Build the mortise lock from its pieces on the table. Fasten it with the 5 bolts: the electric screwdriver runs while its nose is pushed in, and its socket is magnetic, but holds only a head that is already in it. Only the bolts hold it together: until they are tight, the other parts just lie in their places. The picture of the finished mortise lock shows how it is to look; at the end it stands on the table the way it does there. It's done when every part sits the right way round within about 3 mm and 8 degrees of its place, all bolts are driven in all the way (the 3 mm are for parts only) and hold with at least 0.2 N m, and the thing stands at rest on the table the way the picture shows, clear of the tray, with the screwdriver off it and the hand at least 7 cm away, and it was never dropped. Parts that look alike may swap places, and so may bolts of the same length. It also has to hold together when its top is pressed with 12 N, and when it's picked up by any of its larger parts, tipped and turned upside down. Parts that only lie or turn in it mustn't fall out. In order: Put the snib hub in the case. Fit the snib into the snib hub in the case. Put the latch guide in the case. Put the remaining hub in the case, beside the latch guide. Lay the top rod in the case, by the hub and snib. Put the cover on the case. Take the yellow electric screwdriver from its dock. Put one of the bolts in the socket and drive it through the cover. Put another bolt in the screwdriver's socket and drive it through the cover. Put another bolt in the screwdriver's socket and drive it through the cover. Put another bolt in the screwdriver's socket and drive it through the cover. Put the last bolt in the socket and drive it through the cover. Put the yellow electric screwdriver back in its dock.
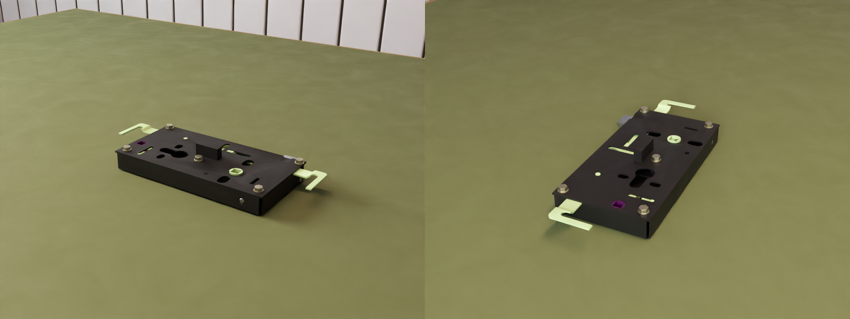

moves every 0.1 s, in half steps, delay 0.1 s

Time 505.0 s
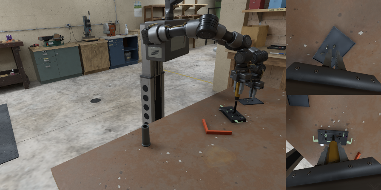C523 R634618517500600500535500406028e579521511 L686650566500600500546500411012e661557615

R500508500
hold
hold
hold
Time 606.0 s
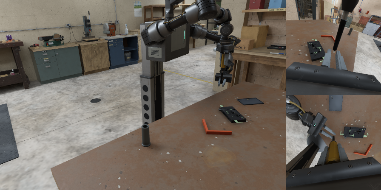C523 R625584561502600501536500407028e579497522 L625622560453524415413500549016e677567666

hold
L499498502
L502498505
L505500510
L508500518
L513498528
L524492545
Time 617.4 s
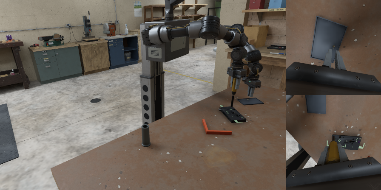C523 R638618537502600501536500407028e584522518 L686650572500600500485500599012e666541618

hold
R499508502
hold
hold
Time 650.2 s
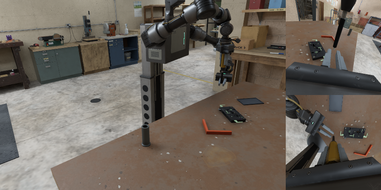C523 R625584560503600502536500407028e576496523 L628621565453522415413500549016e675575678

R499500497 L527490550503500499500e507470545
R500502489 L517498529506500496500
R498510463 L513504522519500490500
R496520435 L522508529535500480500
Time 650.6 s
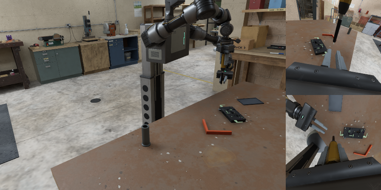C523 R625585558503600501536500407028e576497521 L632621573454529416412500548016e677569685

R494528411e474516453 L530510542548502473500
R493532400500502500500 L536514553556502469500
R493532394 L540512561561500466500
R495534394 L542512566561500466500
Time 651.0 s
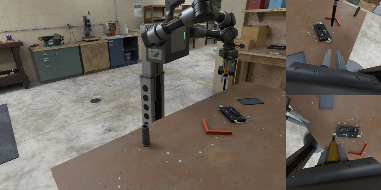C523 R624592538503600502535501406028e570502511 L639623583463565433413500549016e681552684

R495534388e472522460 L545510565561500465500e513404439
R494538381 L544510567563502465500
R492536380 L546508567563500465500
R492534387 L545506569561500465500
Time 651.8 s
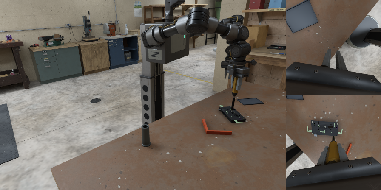C523 R622607499503600502535501406028e562513498 L656625608499600497413500549016e681525657

R499522485 L504500512508500496500
R499512496
R501502498
hold
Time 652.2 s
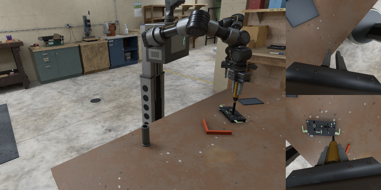C523 R622610497503600501535500406028e563515498 L657625609500600500413500549016e680524655

R500498500
hold
hold
hold
hold
L500500500
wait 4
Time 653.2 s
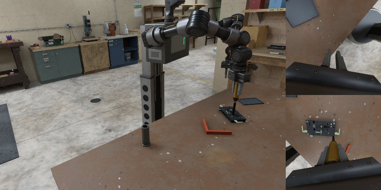C523 R622610497503600501535500406028e563515498 L657625609500600500413500549016e680524655

hold
hold
hold
hold
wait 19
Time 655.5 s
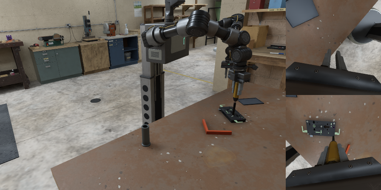C523 R622611497503600501535500406028e563515498 L657625609500600500413500549016e680524655

hold
hold
hold
hold
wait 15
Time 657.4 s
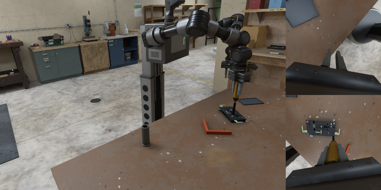C523 R622611497503600501535500406028e563515498 L657625609500600500413500549016e680524655

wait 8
R499502502
R499508502
R497516503
R497520501
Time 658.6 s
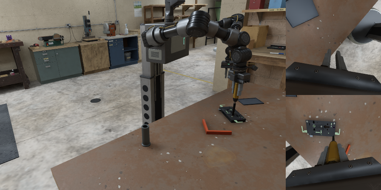C523 R622612497503600501535500406028e563517498 L657625609500600500413500549016e680524655

R499516502
R500510500
R499506502
R499506502
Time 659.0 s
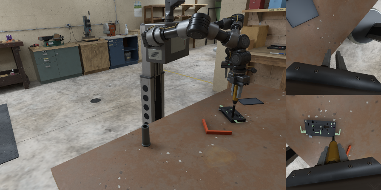C523 R622615497503600501535500406028e564519498 L657625609500600500413500549016e680524655

hold
hold
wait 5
R498500499
R499496497
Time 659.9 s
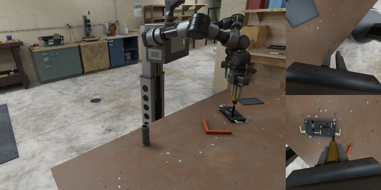C523 R622616497503600501535500406028e564519498 L657625609500600500413500549016e680524655

hold
R501498498
R500502500
hold
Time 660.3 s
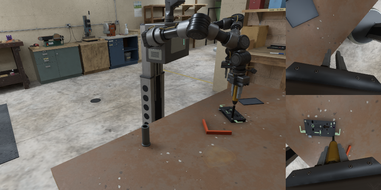C523 R622616497503600502535500406028e564519498 L657625609500600500413500549016e680524655

hold
hold
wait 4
R499500502
R499502502
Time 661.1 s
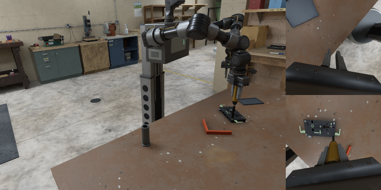C523 R622616497503600501535500406028e564519498 L657625609500600500413500549016e680524655

R499506502
R500508500
R500510500
R499510502
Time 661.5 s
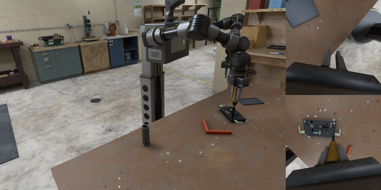C523 R622617497503600501535500406028e564520498 L657625609500600500413500549016e680524655

hold
hold
hold
R500508500
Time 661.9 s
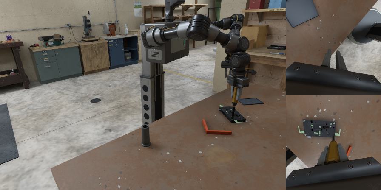C523 R622618497503600501535500406028e564520498 L657625609500600500413500549016e680524655

hold
hold
hold
hold
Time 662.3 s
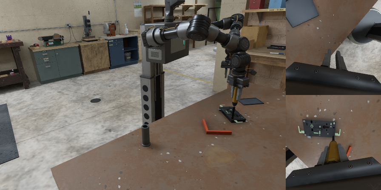C523 R622618497503600501535500406028e564521498 L657625609500600500413500549016e680524655

hold
R500508500
hold
hold
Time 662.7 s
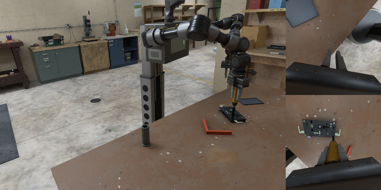C523 R622618497503600501535500406028e564521498 L657625609500600500413500549016e680524655

hold
hold
hold
R500508500
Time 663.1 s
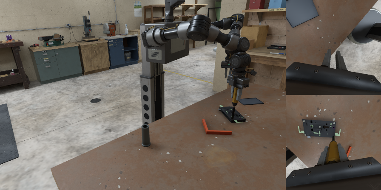C523 R622618497503600501535500406028e565521498 L657625609500600500413500549016e680524655

hold
hold
hold
hold
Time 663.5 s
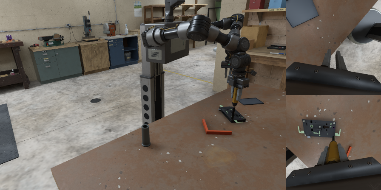C523 R622618497503600501535500406028e565521498 L657625609500600500413500549016e680524655

R500508500
hold
hold
hold
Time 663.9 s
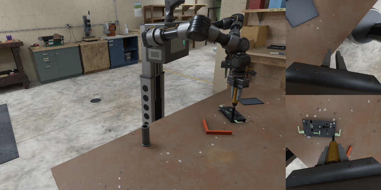C523 R622619497503600501535500406028e565521498 L657625609500600500413500549016e680524655

hold
hold
R499508502
hold
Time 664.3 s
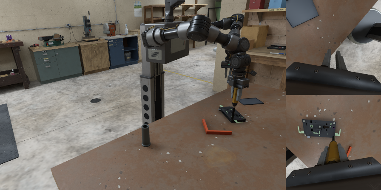C523 R622619497503600501535500406028e565521498 L657625609500600500413500549016e680524655

hold
hold
R500508500
hold
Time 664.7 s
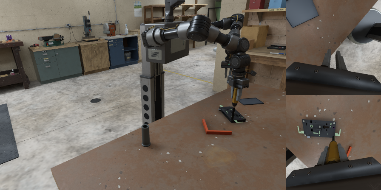C523 R622619497503600501536500407028e565521498 L657625609500600500413500549016e680524655

hold
hold
hold
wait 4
Re476654466
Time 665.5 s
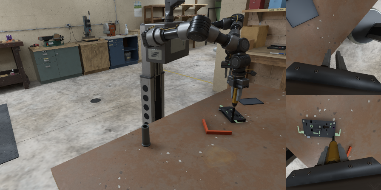C523 R622619497503600501535500406028e565521498 L657625609500600500413500549016e680524655

Le500498500
hold
R489502490
R492498493504500499500
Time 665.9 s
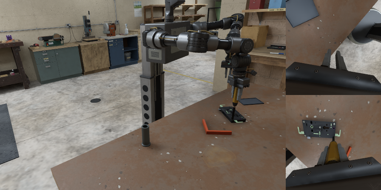C523 R623619497503600502536500407028e562539493 L657625609500600500413500549016e680524655

R494490498499498502500
R496492501497494503500e503484503
R498490499
hold
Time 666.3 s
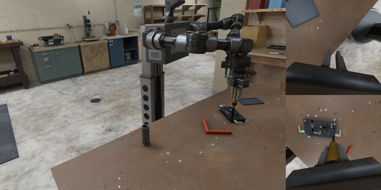C523 R622618497503600502538501408028e561538493 L657626609500600500413500549016e680525655

hold
hold
hold
hold
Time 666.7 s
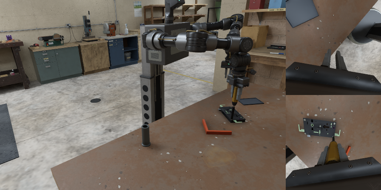C523 R622617496503600501538500408028e561537493 L657625609500600500413500549016e680524655

hold
hold
hold
hold
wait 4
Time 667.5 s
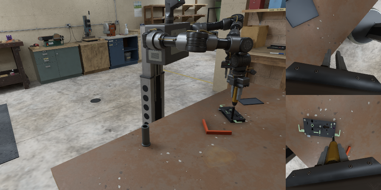C523 R622617496503600501538500408028e561537493 L657625609500600500413500549016e680525655

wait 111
R500494500
R500486500e500484500
R498468499e497464501
R497450501e497446503
R497434501e495434507
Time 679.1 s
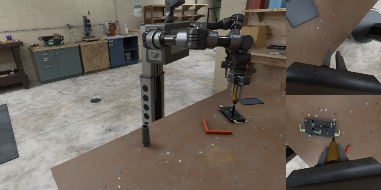C523 R622612496503600501538500408028e561531494 L657626609500600501413500549016e680525655

R499422502e495422513
R499426502e496424518
R499434502e495428520
R500438500e497434520
